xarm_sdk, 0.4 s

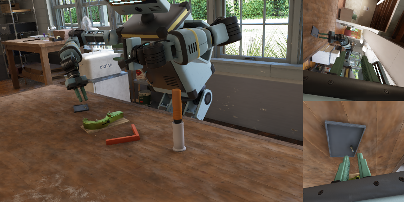R 422 -245 812, 5 51 -86, -99 10 1, 20. L 534 224 1103, -2 -100 0, 0 0 100, 38. Base. Camera 1262 1144 1264, -67 -68 -30, -70 71 -7
right.set_servo_cartesian([422.0, -244.9, 811.7, 179.6, 31.0, -96.2])
right.set_gripper_position(156)
left.set_servo_cartesian([534.0, 224.0, 1103.2, 90.3, 0.1, -1.3])
left.set_gripper_position(292)
base.move(0.0, 0.0, 0.0)

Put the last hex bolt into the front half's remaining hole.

right.set_servo_cartesian([421.9, -243.5, 803.2, 179.6, 31.0, -96.2])
right.set_gripper_position(94)
left.set_servo_cartesian([534.2, 223.7, 1102.8, 90.0, -0.1, -1.3])
